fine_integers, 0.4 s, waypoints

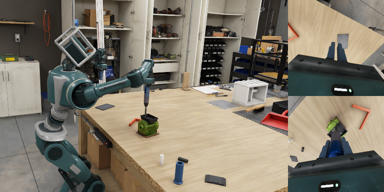R 501 -169 281, 0 0 -100, 35 94 0, 35. L 370 341 287, 0 1 -100, -17 99 1, 9. Base. Camera -424 -1723 795, 48 83 -28, 87 -49 6
50100,-16861,28140,5523,30877,-18,3503,37042,34121,28660,-2675,31298,123,906,0,0,0

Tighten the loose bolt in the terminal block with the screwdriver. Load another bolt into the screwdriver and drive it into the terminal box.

50092,-16862,27376,5526,30879,-18,7,37024,34126,28667,-2675,31294,122,953,0,1,0
